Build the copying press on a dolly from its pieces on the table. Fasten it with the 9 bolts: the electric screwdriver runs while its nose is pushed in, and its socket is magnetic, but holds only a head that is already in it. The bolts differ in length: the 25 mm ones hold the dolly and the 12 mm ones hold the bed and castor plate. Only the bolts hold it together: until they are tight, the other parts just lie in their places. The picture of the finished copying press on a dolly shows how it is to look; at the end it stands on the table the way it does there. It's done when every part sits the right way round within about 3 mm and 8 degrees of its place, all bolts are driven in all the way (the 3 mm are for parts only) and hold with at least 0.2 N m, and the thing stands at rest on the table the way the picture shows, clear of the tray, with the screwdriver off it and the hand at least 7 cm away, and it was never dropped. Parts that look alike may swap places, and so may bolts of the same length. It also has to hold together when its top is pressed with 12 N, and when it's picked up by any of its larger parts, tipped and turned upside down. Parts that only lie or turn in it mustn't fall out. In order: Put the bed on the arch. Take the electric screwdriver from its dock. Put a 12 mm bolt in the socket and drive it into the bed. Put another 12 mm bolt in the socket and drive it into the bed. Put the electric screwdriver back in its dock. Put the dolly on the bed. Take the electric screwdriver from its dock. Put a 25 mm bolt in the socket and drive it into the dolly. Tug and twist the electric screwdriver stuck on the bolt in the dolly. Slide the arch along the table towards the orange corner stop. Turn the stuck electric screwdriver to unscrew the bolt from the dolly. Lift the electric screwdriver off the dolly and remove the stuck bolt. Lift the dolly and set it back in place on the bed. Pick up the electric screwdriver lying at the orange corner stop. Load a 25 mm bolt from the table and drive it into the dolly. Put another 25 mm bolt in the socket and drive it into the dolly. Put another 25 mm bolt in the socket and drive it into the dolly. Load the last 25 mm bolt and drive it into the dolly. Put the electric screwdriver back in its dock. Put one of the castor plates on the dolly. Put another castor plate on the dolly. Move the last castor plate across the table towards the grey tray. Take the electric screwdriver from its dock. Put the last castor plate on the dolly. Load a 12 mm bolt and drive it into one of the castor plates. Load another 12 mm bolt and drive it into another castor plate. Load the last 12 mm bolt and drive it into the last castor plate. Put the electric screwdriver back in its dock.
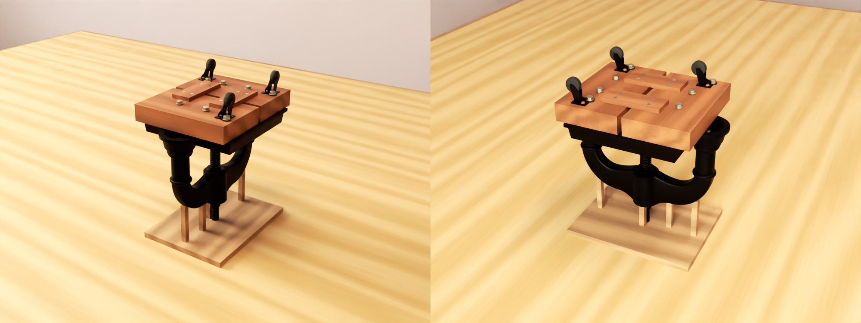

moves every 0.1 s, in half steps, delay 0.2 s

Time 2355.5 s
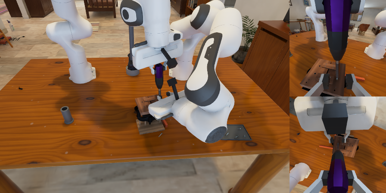C539 R516583398510600500410509456032e418511472 L522608391456519588588491546030e578550443

hold
L500500500
hold
hold
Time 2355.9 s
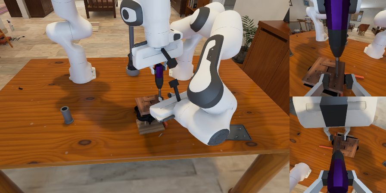C539 R516583398510600500410509456032e418511472 L523608390456519588588491546030e578552442

hold
hold
R500496500
R500494500
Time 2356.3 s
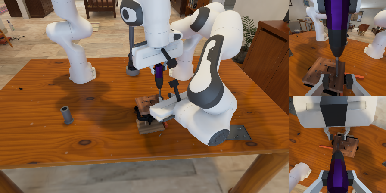C539 R516583398510600500410509456032e418511472 L523608390456519588588491546030e578553442

R500490500
R500486500
R500480500
R499480501
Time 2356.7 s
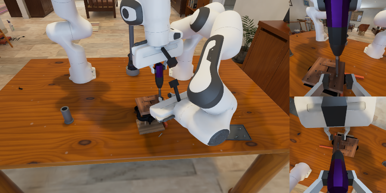C539 R516581398510599500410509456032e418510472 L523608390456519588588491546030e578553442

R500478500
R500480500
R500482500
R500488500
